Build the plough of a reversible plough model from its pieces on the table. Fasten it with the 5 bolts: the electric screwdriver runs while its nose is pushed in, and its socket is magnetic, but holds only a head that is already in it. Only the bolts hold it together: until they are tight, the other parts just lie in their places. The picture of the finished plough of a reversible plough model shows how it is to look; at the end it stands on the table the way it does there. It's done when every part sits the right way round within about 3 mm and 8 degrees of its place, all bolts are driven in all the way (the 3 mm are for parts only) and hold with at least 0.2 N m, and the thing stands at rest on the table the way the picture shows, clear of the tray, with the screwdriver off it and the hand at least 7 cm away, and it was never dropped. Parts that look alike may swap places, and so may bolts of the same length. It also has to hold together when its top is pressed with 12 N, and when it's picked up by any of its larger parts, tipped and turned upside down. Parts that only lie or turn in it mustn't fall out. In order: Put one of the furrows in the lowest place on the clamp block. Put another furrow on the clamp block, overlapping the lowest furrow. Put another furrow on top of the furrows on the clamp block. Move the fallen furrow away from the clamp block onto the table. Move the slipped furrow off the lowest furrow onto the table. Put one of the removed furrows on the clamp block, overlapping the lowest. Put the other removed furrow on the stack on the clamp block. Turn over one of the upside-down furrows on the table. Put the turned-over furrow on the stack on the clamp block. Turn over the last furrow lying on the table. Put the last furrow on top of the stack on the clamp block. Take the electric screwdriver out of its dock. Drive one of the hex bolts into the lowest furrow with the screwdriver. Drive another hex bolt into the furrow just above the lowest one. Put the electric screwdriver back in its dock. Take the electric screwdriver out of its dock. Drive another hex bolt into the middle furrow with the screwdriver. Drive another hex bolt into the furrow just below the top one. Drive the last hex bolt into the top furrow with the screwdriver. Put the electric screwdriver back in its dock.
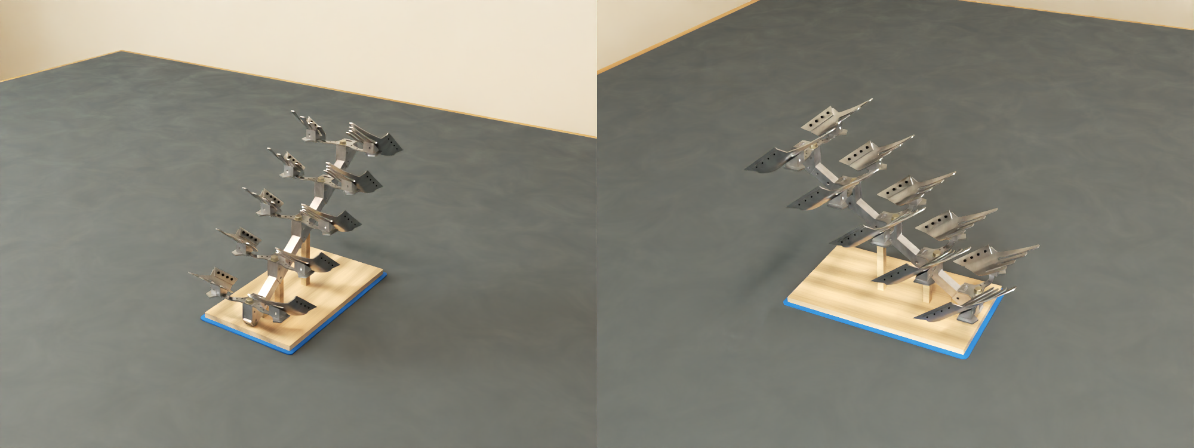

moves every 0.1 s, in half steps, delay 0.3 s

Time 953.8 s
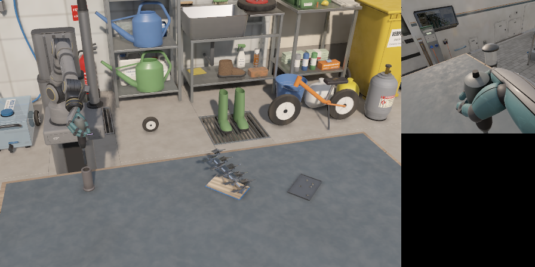C531 R396702586571559461447508416002t514529603i518545604m503542604e347660701

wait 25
Rt500503500
hold
hold
Rt500504499
hold
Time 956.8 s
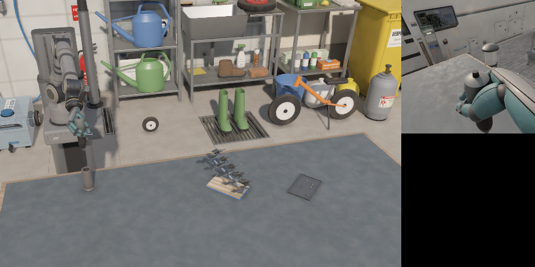C531 R396702586571559461447508416003t513528603i517545604m503542604e347660700

hold
hold
hold
hold
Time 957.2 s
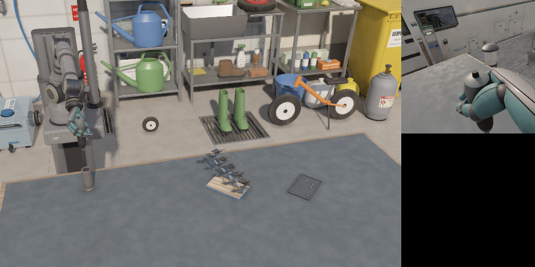C531 R396702586571559461447508416003t512528603i517545604m503542604e347660700

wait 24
Rt501503500
hold
Rt501503499
hold
hold
hold
hold
hold
hold
hold
hold
hold
hold
hold
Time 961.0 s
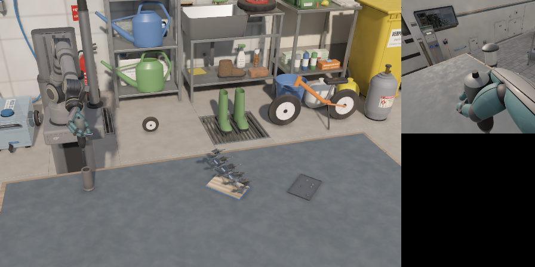C531 R396702586571559461447508416003t513529603i517545604m503542604e347660700

hold
hold
hold
hold
hold
hold
hold
hold
hold
hold
Rt501502500
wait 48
Rt500503499
hold
hold
hold
hold
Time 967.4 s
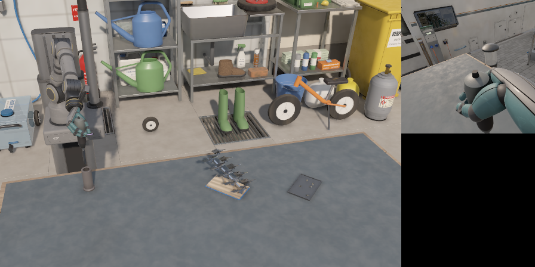C531 R396702586571559461447508416003t513528603i517545604m503542604e347660700

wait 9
Rt501502500
hold
hold
hold
hold
hold
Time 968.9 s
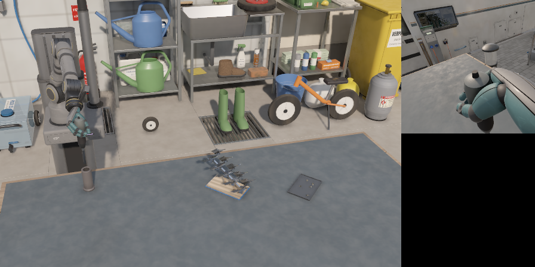C531 R396702586571559461447508416003t513528603i517545604m503542604e347660700

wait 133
R498492501
R498482499
R498462499
R498440499
R498422499
R498414499
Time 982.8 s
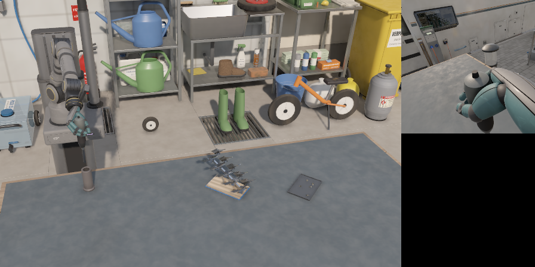C531 R396701586571559461447508416003t513528603i517545604m503542604e346660701

R498422501
R498438501
R498460501
hold
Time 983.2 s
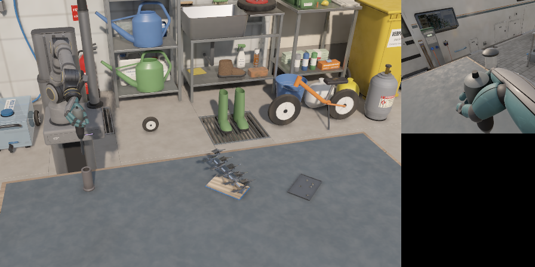C531 R396690586571559461447508416003t513528603i517545604m503542604e345660701

hold
R498496501
hold
Ri500496498
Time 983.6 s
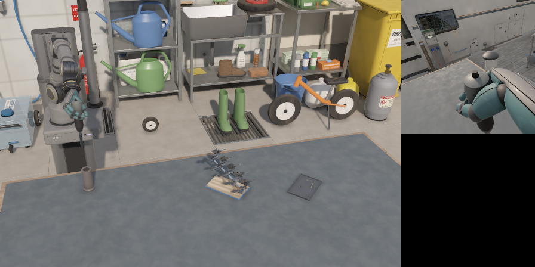C531 R396684586571559461447508416003t513528603i517545604m503542604e345660701

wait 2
B500501500
B502505500
B504510500
B507517500
Rt500503500 B509522500
B511528500
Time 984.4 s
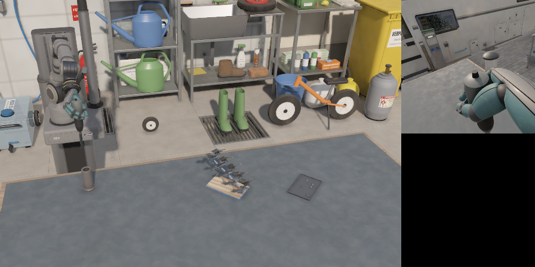C531 R396683586571559461447508416002t513528603i517543603m503542604e345660701

B513533501
Rt501503499 B515538501
Ri500497500 B517543501
B519548500
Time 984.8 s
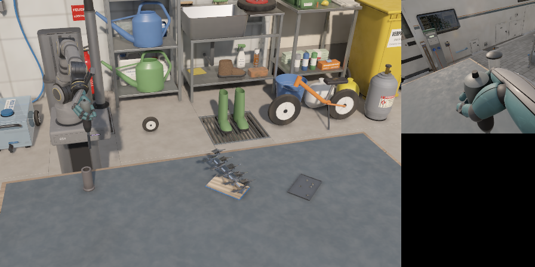C531 R405683585571559461447508416003t512528604i517544603m503542604e354660700

B520552500
B522556500
B523560501
B525563501
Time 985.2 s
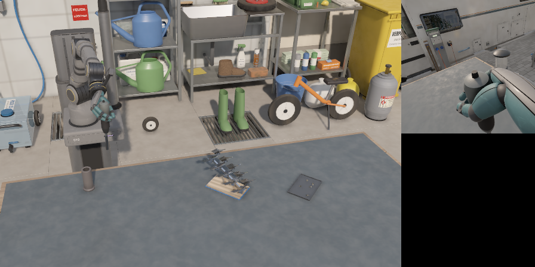C531 R424683583571559461447508415003t513528603i518545604m503542604e373660698

B526565501
B527568501
B527570501
B528572501
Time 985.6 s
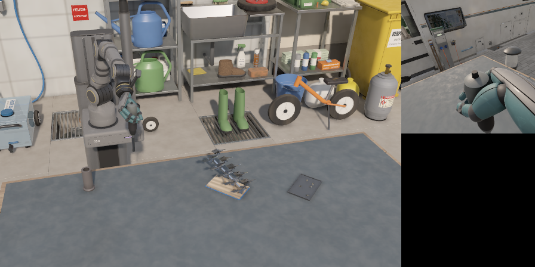C531 R450683580571559461447508415003t513528603i518545605m503542604e399660695

B529572500
B529573500
B529573501
B528573501
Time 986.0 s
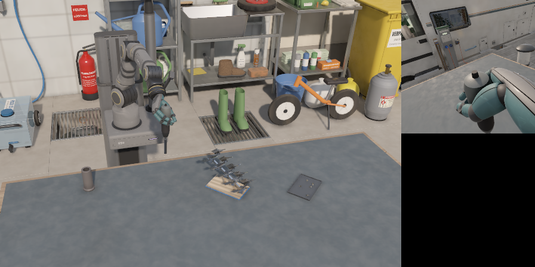C531 R481683577571559462448508415003t513528603i518545605m503542604e429660692

B528572501
B528570501
B527568501
B526566501
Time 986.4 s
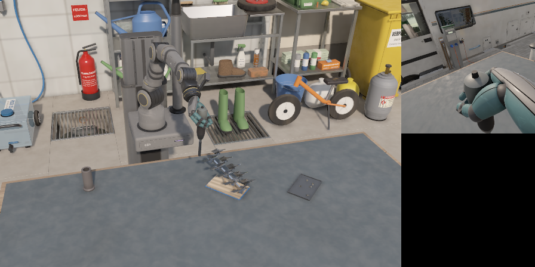C531 R513684574571559462448508415003t513528603i518545605m503542604e461660688

B525564500
B524561500
B523558501
B521554501
